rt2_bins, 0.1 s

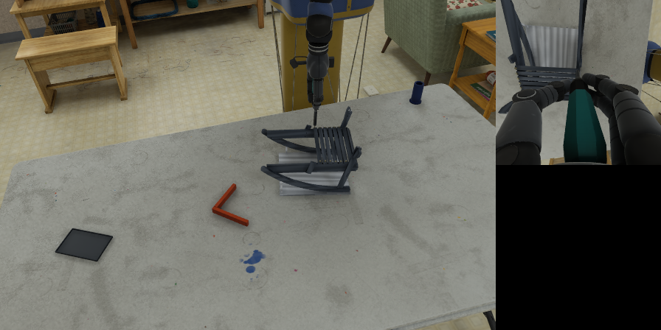R 727 -277 247, -2 1 -100, -97 24 3, 17, tips 0 -23 176, 15 16 177, -15 19 177. Base. Camera 1865 -687 1038, -74 11 -66, 20 98 -7

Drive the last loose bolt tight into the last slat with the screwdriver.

0 128 128 128 128 128 128 251 128 128 128 128 128 128 128 128 128 128 128 128
